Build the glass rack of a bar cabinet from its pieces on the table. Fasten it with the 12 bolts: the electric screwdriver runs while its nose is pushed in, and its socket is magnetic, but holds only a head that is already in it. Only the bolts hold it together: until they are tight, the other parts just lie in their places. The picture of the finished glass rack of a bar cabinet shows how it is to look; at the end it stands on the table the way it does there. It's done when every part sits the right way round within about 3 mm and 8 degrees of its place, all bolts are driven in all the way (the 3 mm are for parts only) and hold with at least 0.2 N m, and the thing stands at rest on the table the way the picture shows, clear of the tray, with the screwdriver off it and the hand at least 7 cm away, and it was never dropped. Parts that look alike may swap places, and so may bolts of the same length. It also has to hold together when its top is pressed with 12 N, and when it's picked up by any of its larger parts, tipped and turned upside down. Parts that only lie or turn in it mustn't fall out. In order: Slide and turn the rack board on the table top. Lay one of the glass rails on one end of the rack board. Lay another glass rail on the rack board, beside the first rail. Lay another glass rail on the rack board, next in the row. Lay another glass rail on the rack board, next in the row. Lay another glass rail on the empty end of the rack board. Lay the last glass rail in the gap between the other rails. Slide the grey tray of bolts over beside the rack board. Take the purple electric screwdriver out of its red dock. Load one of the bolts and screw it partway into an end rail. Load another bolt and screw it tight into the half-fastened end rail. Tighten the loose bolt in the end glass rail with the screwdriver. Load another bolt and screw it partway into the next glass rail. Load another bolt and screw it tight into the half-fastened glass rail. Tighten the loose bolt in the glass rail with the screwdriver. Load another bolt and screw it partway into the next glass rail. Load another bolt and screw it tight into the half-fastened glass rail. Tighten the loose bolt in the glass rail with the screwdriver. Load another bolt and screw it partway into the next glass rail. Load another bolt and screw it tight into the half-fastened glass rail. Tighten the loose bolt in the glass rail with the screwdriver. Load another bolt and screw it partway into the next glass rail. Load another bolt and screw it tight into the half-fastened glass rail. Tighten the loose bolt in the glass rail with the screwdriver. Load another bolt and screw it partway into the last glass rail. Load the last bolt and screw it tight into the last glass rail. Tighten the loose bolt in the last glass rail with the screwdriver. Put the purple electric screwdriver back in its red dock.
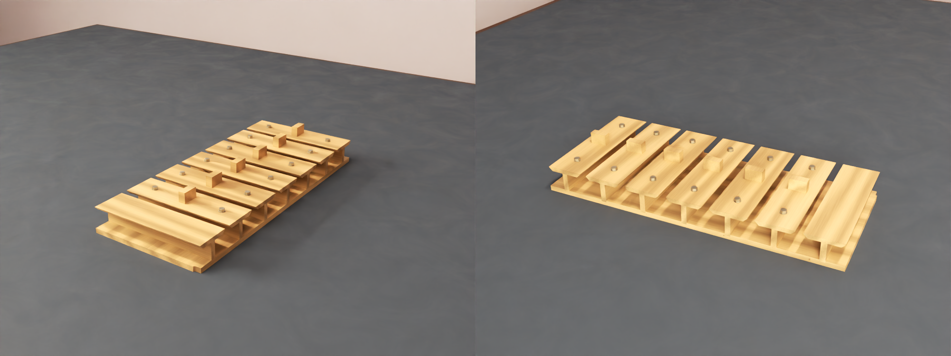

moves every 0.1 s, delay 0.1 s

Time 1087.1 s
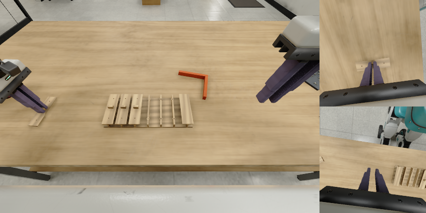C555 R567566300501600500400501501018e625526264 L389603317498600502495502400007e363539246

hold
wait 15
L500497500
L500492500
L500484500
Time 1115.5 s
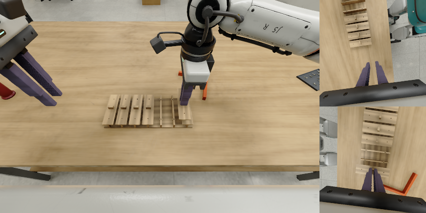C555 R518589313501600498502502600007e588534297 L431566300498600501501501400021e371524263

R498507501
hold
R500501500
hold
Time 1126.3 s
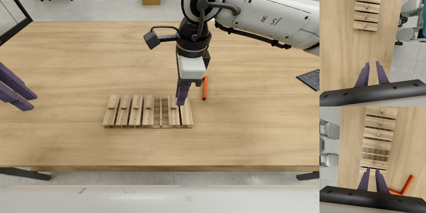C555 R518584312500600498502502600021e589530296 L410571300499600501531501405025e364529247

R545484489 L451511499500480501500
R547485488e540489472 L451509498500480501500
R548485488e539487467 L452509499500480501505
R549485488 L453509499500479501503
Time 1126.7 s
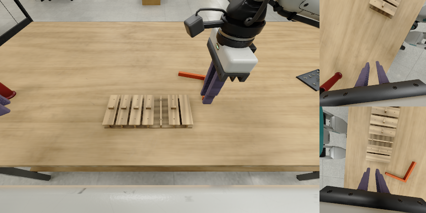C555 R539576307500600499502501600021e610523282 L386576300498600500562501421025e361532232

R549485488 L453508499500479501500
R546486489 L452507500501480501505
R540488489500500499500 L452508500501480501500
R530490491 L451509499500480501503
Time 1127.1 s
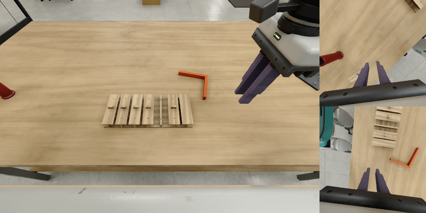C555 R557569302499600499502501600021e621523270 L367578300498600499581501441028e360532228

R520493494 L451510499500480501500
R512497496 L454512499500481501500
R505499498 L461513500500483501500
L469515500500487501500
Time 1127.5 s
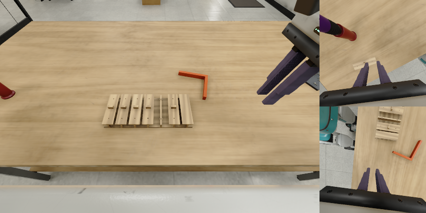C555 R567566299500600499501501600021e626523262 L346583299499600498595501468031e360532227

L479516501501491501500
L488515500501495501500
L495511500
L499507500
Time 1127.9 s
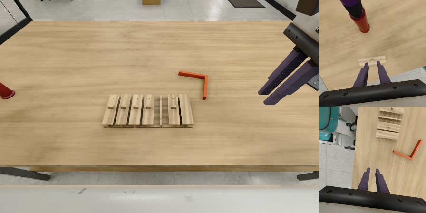C555 R567566299500600499502501600021e626523262 L336590299499600498598501482031e360533228

hold
L501501500500500500500
L500500501
hold
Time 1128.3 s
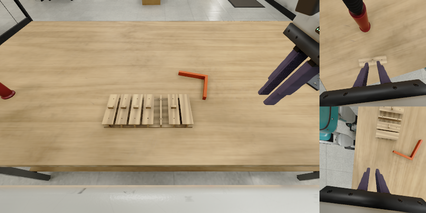C555 R567566299500600499502501600021e626523262 L336591299498600498598501483031e360533228

hold
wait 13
L500501500
L500505499
L500511499
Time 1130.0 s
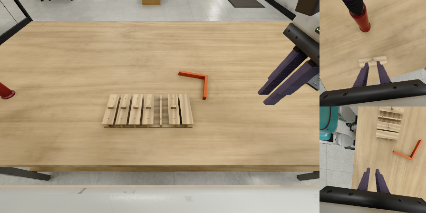C555 R567566299500600499502501600021e626523262 L336591299498600498598501483031e360533228

L500517499
L500520499
L500518499
L500514499
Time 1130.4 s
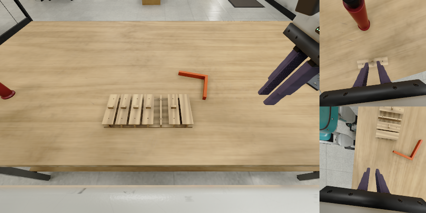C555 R567566299500600499502501600021e626523262 L336598298498600498598501483031e360533227

L500510500
L500506500
hold
L500500500500500500469
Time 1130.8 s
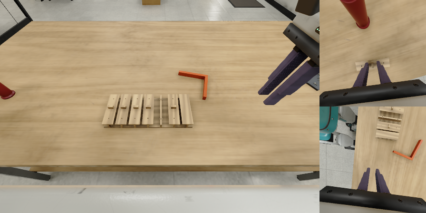C555 R567566299500600499502501600021e626523262 L336603298498600498598501483031e360533227

hold
hold
hold
hold
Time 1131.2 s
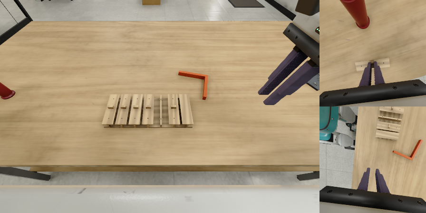C555 R567566299500600499502501600021e626523262 L336603298498600498598501483007e360533227

hold
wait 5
Le500495500
hold
hold
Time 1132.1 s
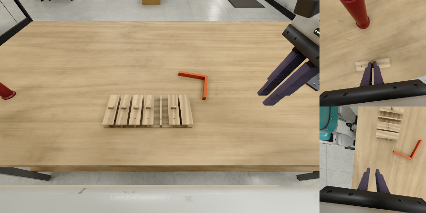C555 R567567299500600499502501600021e626524262 L336604298498600498598501483007e360533227

hold
hold
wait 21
L500499500
L500496499
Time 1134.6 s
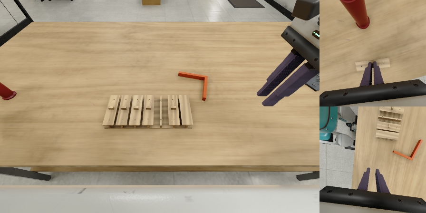C555 R567567299500600499502501600021e626524262 L336604298498600498598501483007e360533227

L500489499
L501480500
L505474500500501500500
L511471501500503500500
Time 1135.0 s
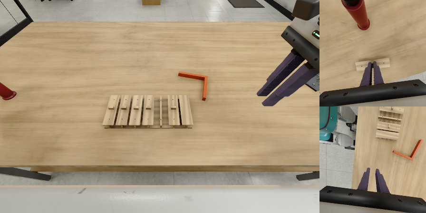C555 R567567299500600498502502600021e626524262 L336598298498600499598501482007e360533226

L520474502499505500500
L531482503499507500500
L541490505500509500500
L547495505500511499500
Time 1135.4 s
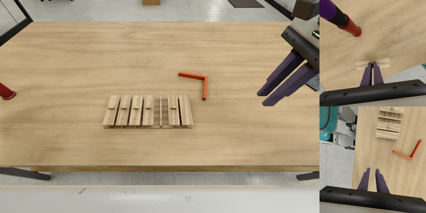C555 R567567299500600498502502600021e626524262 L350588299497600499596502472007e360532225

L550499505500512499500
L551500506500512499500
L550500506499512499500
L550500505499512499500
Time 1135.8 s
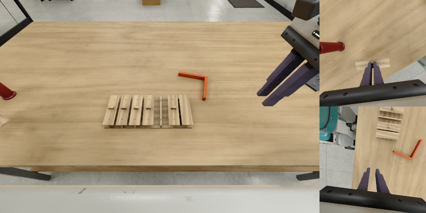C555 R567567299500600498502502600021e626524262 L371587302497600499589502455007e360532228

L550500505500512499500
L550499506500512499500
L550499507500512499500
L549498506500512499500
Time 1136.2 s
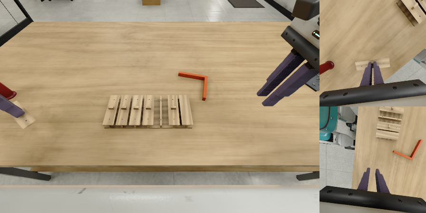C555 R567567299500600499502501600021e626524262 L391587304497600499581502441007e361533235

L549498505500512499500e506498530
L550500505500512499500
L550501506500512499500
L550502507499512499500e515501539
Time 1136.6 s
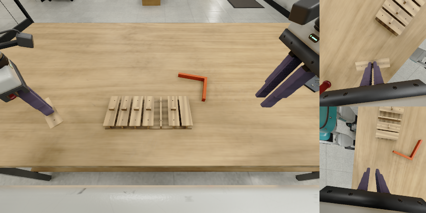C555 R567569299500600499502501600021e626524262 L413588306497600500569502428007e364535248

Re499503501 L551500507500512499500
L551500506501511500500e521498540
Re499505501 L550499505500512500500
L551497505500512499500e528495539
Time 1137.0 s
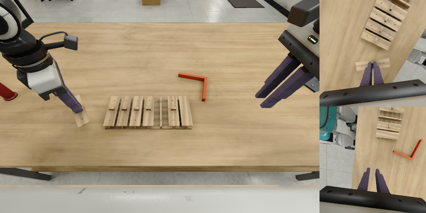C555 R567569299500600499502501600021e626525262 L438588309497600500553502415007e375535271

L551500504500512499500
L551498505500512499500
L551499504500512500500
L550498504500512500500e539496530
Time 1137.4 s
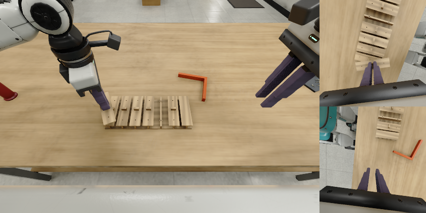C555 R567569299500600499502501600021e626525262 L457588310497600500539501408007e386535283

Re499503500 L549499504501512499500
L549501506501511499500e540498522
Re499505501 L549502507500511499500
L550499506500512499500e545494517
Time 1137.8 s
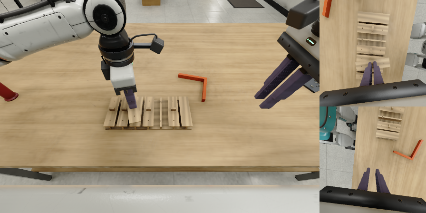C555 R567570299500600499502501600021e626526262 L482588313497600500520501402007e410535298

Re499503500 L548501504500512499500
L544502505501510499500e540497510
L535509504501508499500
L524509504501506499500
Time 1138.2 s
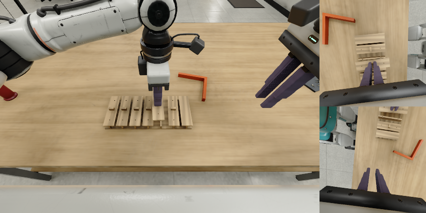C555 R567569299500600498502502600021e626525262 L499589314497600500506501400007e424534302

L513512501
L506509501500501500500
L501506500500501500500
hold
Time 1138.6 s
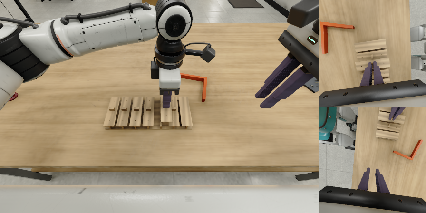C555 R567569299500600498502502600021e626525262 L504593315498600501501501400007e431535303

hold
hold
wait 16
L499502500
L497504500
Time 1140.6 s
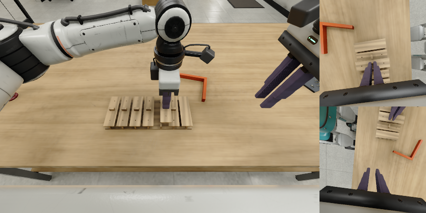C555 R567569299500600499502501600021e626525262 L504594315498600501501501400007e431536303

L493507500
L490511500
L491512500
L495510500
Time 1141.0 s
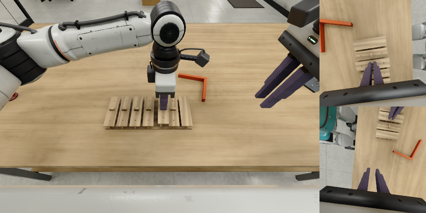C555 R567569299500600499502501600021e626525262 L502597315498600501501501400007e428537302

L498507500
L499504500
L500502500
L500501500
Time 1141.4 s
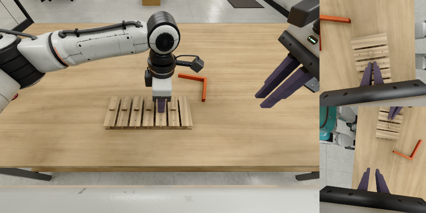C555 R567569299500600499502501600021e626525262 L500600315498600501501501400007e426539302

hold
hold
hold
Le502514499
hold
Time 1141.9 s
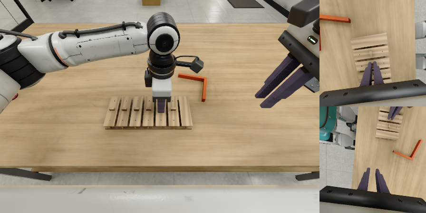C555 R567569299500600499502501600021e626525262 L500600315498600501501501400007e427542302

hold
hold
hold
L500500500
hold
hold
L500500500500500500514
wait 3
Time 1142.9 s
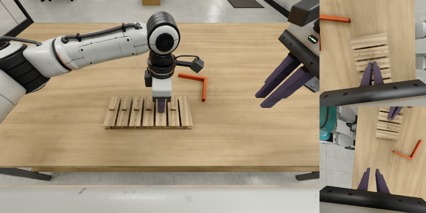C555 R567569299500600499502501600021e626525262 L500600315498600501501501400007e427543302

hold
hold
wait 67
R502500501500500500505 L500499500
R507501503500499499500 L500496500
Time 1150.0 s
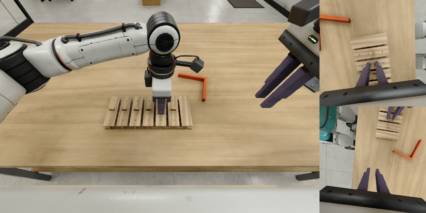C555 R568569299500600499502501600021e626525262 L500600315498600501501501400021e427543302

R514503506500498497509 L500491500
R523506512501498495500 L499482500
R533508517502497493508 L496475499e496481501
R542509521502496491500e505503492 L488471497e488473499
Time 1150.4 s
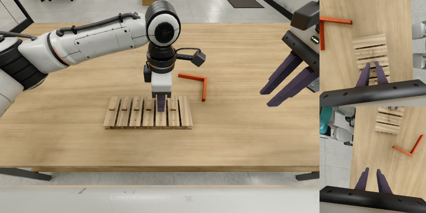C555 R575571303506600499499501600037e627526260 L500594315498600501501501400021e427540302

R546509523502496490509 L478471494e478471496
R548509524502496490500 L467477492
R549510524502496489509 L458484491e460488488
R549509526503496489500 L453486491e455483482
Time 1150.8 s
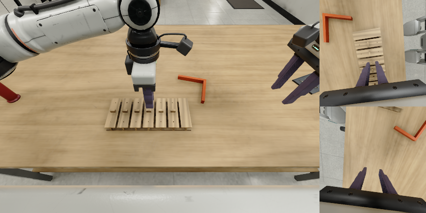C555 R596578313519598502493499600055e629529257 L488586312498600501501501400021e418533300

R549507526503496489508e502505496 L451486490
R549507525503496489500 L451485490
R548508525503496489509 L451486490
R547511525502495490500 L450489490
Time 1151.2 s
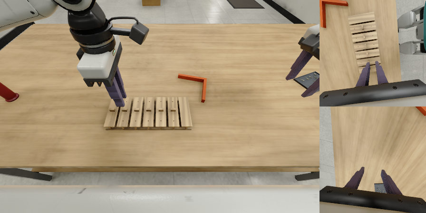C555 R620580325536593507486498599073e630531255 L465578308499600502501502400021e393526288

R546511526503495490509 L450488489
R547510527503496489500 L451488488
R549508527503496489508 L454489489
R548508527503495489500 L458490491
